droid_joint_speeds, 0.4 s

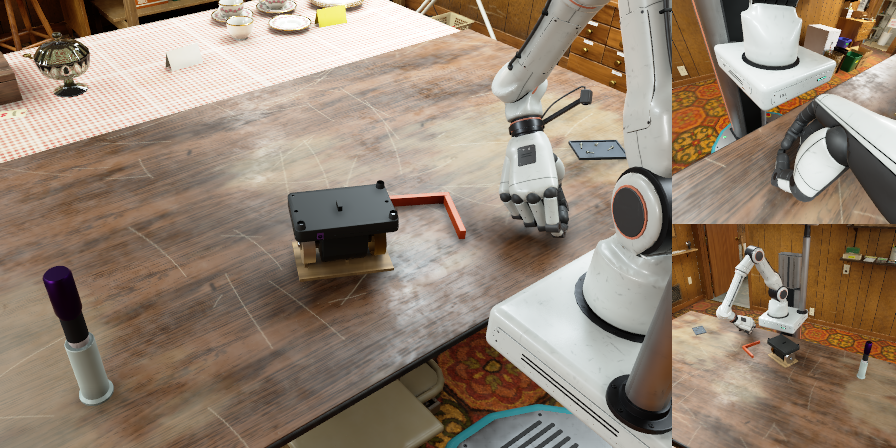R joints 23 28 119 -151 -93 71, 295 -142 8, -39 -26 -88, -54 84 -1, 1, tips 24 50 154, 26 80 157, 9 63 91, -14 60 82, -31 59 74. Torso joints 428. Camera -271 785 766, 66 -46 -60, -58 -82 0

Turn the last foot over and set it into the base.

[0.00, 0.03, 0.00, -0.01, 0.03, -0.01, 1.00, 0.000, 0.000, 0.000, 0.000, 0.000, 0.000, 0.000, 0.000, 0.000, 0.000, 0.000, 0.000, 0.000, 0.000, 0.000, 0.000]
